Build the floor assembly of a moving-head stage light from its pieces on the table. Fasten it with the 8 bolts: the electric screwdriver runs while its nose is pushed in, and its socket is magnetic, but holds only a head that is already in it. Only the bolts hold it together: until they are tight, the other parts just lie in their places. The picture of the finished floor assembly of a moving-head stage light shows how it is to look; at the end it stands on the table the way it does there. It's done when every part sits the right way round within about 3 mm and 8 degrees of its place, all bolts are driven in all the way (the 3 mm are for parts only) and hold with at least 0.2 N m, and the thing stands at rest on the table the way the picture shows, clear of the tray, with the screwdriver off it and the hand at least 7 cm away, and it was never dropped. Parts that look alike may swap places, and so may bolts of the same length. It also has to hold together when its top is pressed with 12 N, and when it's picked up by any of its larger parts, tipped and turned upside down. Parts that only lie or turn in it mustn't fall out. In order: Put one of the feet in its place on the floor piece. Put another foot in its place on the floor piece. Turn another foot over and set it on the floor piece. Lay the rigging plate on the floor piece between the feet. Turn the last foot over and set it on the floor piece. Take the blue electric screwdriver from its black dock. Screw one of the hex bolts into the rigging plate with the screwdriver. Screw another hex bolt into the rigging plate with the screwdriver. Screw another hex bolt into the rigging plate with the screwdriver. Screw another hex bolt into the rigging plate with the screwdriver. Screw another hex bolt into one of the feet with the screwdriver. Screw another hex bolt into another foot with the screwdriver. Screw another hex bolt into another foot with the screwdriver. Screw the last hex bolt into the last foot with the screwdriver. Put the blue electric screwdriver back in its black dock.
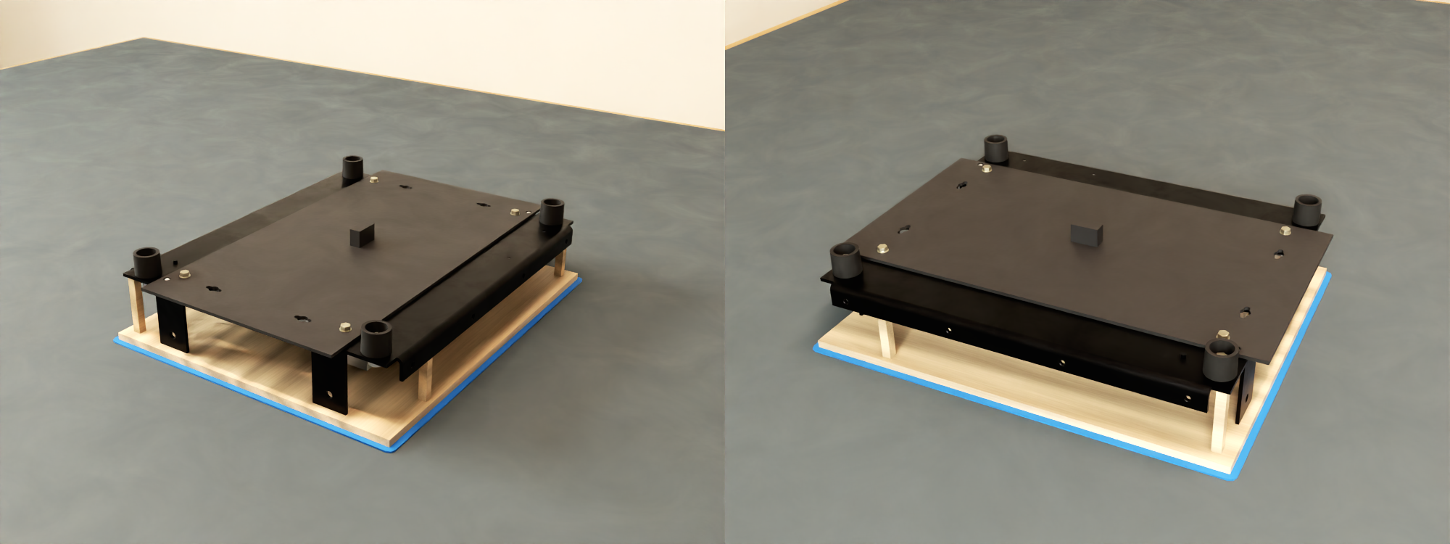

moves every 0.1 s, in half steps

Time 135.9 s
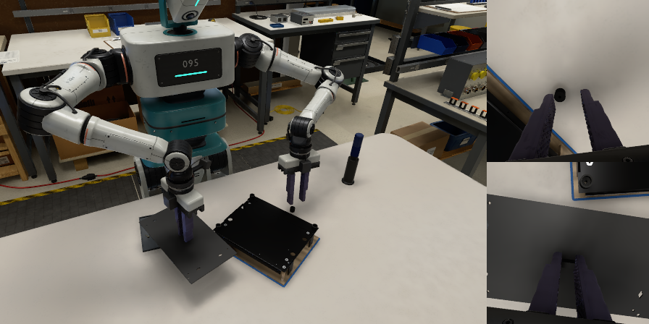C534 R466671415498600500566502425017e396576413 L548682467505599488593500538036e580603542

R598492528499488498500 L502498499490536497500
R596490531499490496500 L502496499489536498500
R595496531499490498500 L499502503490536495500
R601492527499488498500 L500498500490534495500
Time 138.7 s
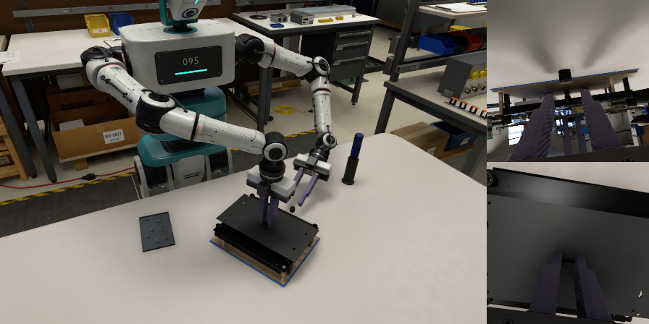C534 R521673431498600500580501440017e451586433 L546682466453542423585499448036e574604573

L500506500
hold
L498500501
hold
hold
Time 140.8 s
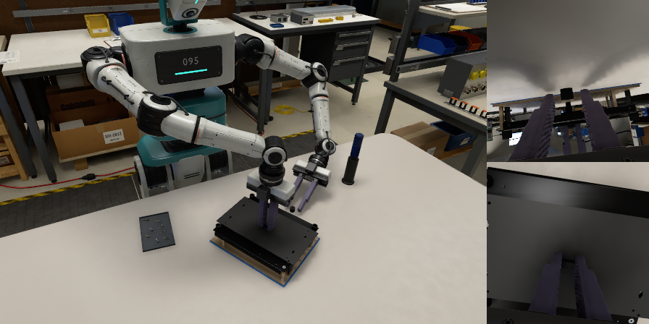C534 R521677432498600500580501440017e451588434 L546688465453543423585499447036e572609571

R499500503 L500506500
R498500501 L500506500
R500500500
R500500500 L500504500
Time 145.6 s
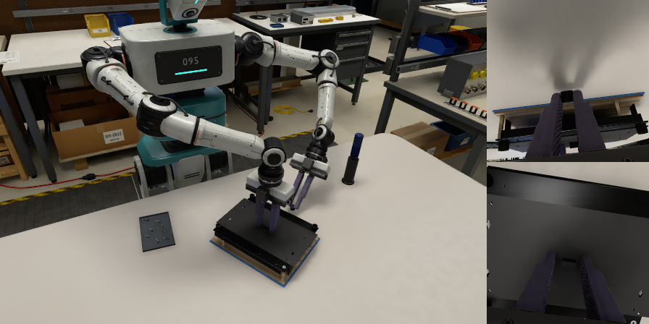C534 R521677432499600500580501440034e451588434 L546686465464573441584498446016e579595564

R480460497 L500500500528500483500
R454456489 L501502497529498481500
R431458485 L503502497530498478500e508504452
R417464483 L502502499532500478500
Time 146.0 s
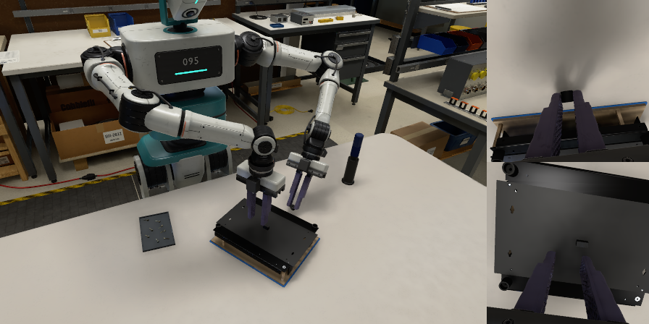C534 R512668430499600499580500440034e441581425 L546686465476588459584498446016e581594556

R415464482 L502500499533500479500
R417462481 L500502500531500480500
R415464482 L500502500530500478500
R413466483 L500502500530500478500
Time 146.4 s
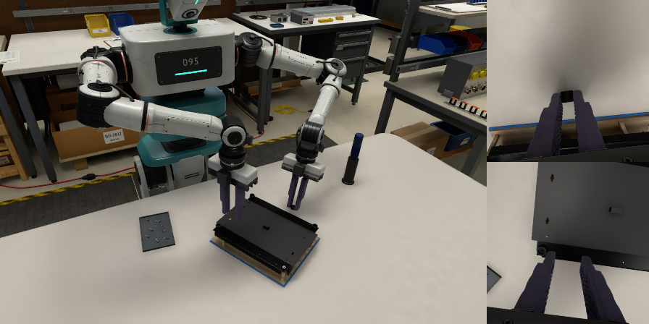C534 R493660426499600499580500440034e422573417 L546686465491598481584497446016e581597542

R413466483 L500500500531498480500
R414466485e415470488 L500500500531500480500
R413466483 L498502501531500480500
R412466481 L498502501530500478500
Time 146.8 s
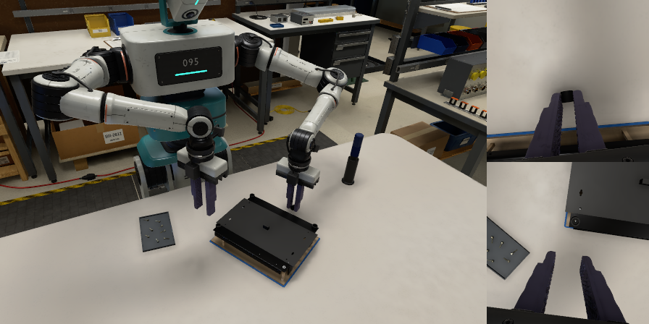C534 R474652422500600499580500440034e403567414 L546686465506600505584498446016e578600524

R412466481 L498504501530500478500e467502414
R413464483 L498506501531500480500
R414464480 L500504500525500482500
R414464480 L501504502520500486500
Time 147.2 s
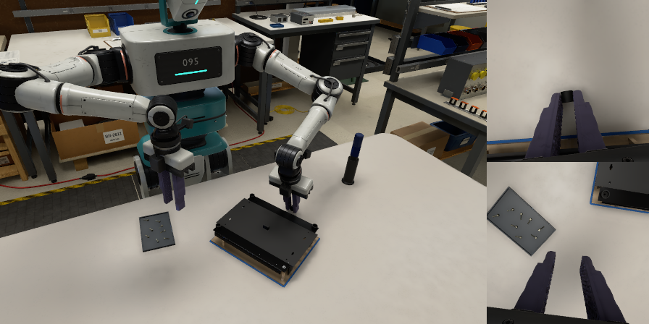C534 R455644418499600499580500440034e382564416 L546687465520594527584497445016e570601507

R415462482 L502506499516500490500
R415464484e420492531 L501506497509502495500
R417466483 L500506500503502497500
R417466483
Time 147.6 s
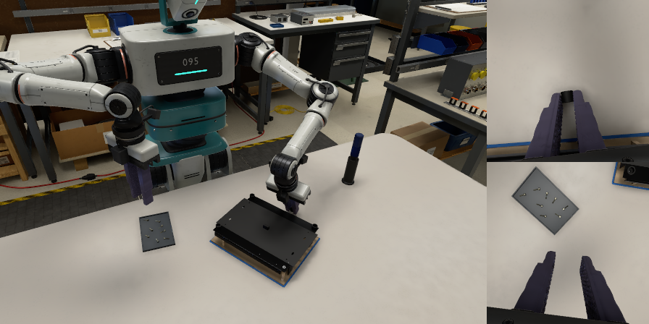C534 R436636414499600499580500440034e363563423 L546688465526591534583497444016e566602502

R426470484 L500504500
R440476488 L500504500500500500514
R459484492 L500502500500500500510
R475488494
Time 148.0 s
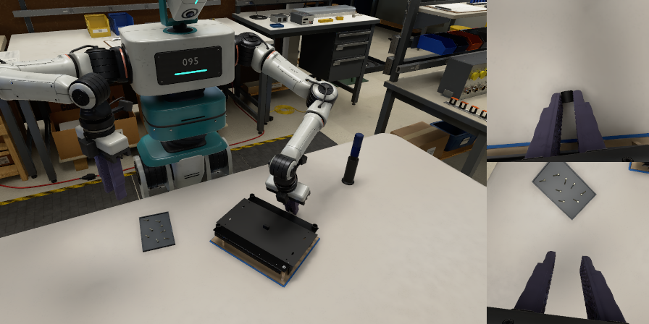C534 R423631411499600500580500440034e352566430 L546689465526590534583497444020e566603502

R486492497
R491496499
R496498499
R497498499
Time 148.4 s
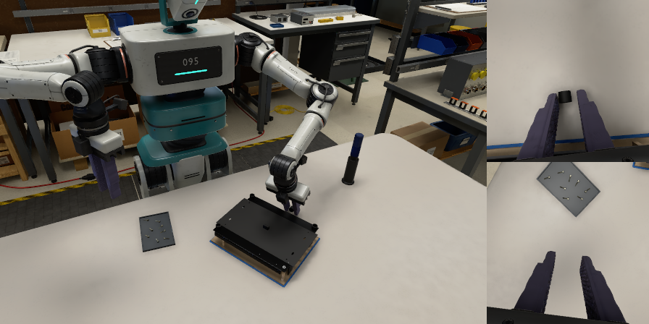C534 R421629411499600500580501440034e350566431 L546689465526591534583497444026e566603502

R500498500
hold
L503498501497500503500
L503496501490500508500
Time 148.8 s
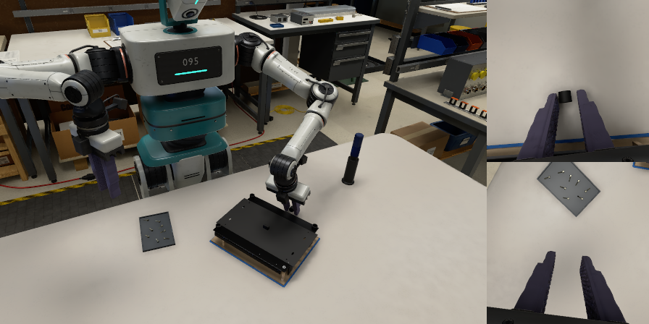C534 R421629411499600500580501440034e350566431 L546689465525591533583497444026e567603502

R500500500 L501496502481500511500
L498500501476500515500
L498502501473500518500
L500504500471500521500
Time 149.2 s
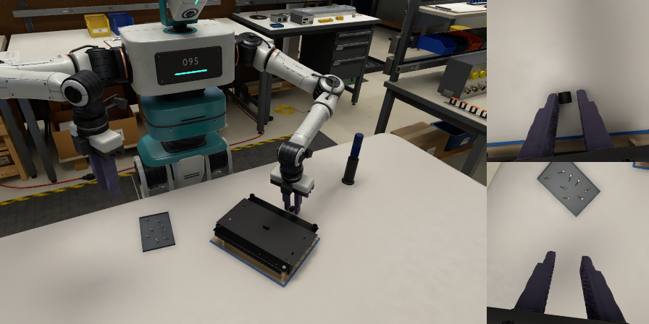C534 R421629411499600500580501440034e350566431 L546688465515598516583497445026e574601514

L501504502471500521500
L501504502469500520500
L500500500469498520500
L500496500470500522500
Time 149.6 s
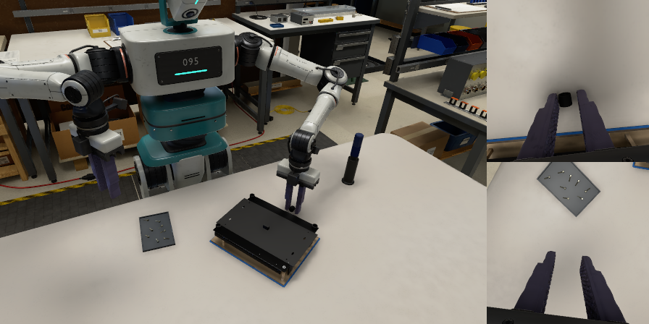C534 R421629411499600500580501440034e350566431 L546689465500600493584497446026e580599532

L500498500470500522500
L500498500470500522500
L500498500469500520500
L500496500469500520500
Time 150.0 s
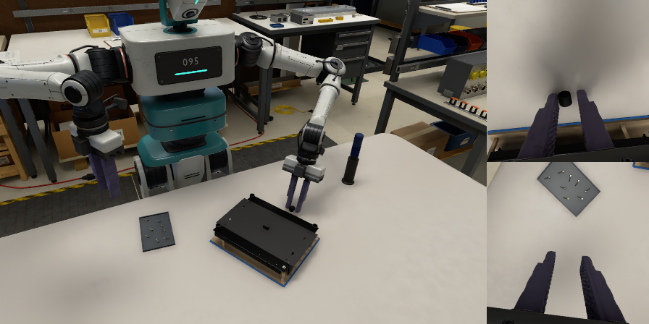C534 R421629411499600500580501440034e350566431 L546689465484594471584497446026e581597549

L500496500470500522500
L500498500470500522500
L500498500469500520500
L498496501469500520500
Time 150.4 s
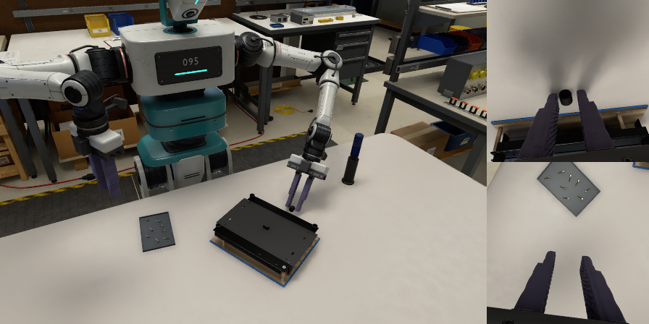C534 R421629411499600500580501440034e350566431 L546688466470581450584498446026e581594560

L500496500471500519500
L502498499471500519500
L500500500471500519500
L499498498471500519500e477548530
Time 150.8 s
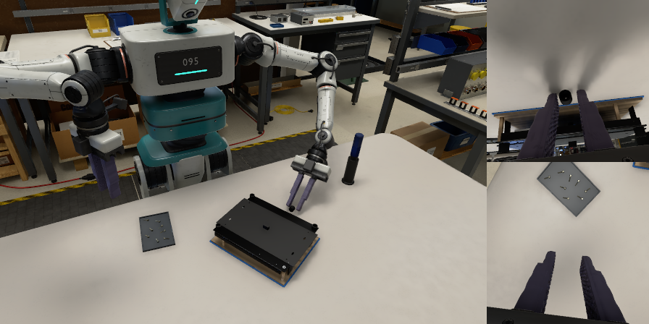C534 R421629411499600500580501440034e350566431 L546688466459564434585499447026e578598566

L499496496470500517500
L500498500476500515500
L500498500481500511500
L500502500488500507500
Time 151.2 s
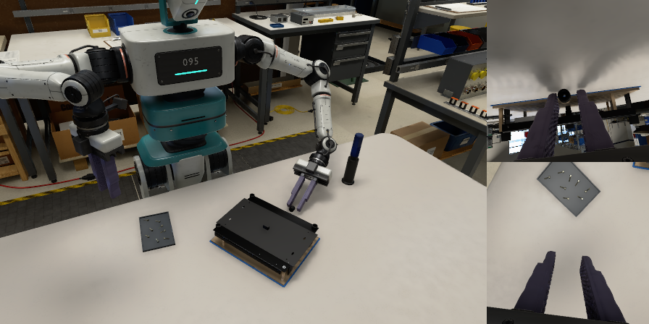C534 R421629411499600500580501440034e350566431 L546688466453546424585499447026e573607570

L500504500492500503500
L500504500
hold
L498502501
